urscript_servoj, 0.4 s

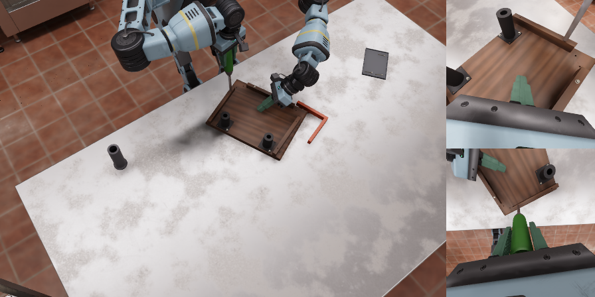R joints 121 41 -82 123 -83 96 -107, 404 -148 968, -1 0 -100, 16 -99 -1, 36. L joints 99 7 -90 56 -59 59 -97, 543 -93 792, -24 -69 -69, -81 53 -25, 0. Torso joints 387. Base. Camera 1117 -696 1961, -39 29 -88, 59 81 1
servoj([2.1152, 0.7135, -1.4379, 2.1463, -1.4487, 1.6832, -1.8608]) # right
rq_move(171) # right
servoj([1.7289, 0.1178, -1.5701, 0.9743, -1.0214, 1.0216, -1.6930]) # left
rq_move(255) # left
set_torso([0.387])
set_base([0.000, 0.000, 0.0000])

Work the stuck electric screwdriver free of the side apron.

servoj([2.1339, 0.7193, -1.4418, 2.1337, -1.4380, 1.6890, -2.1852]) # right
rq_move(173) # right
servoj([1.7267, 0.1073, -1.5881, 0.9579, -1.0383, 1.0229, -1.6872]) # left
rq_move(254) # left
set_torso([0.383])
set_base([0.000, 0.000, 0.0002])
